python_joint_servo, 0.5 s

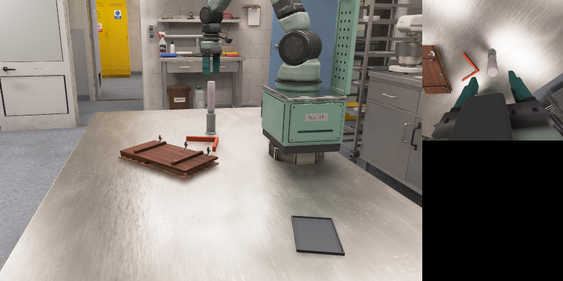R joints 45 20 -6 118 3 42 -15, 255 -341 269, -1 0 -100, -62 -78 0, 70. Camera 513 1210 443, -16 -94 -29, -99 16 0
arm.servo_j([0.792, 0.355, -0.107, 2.064, 0.053, 0.732, -0.260])
arm.gripper.move(0.070)

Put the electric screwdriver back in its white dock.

finish()
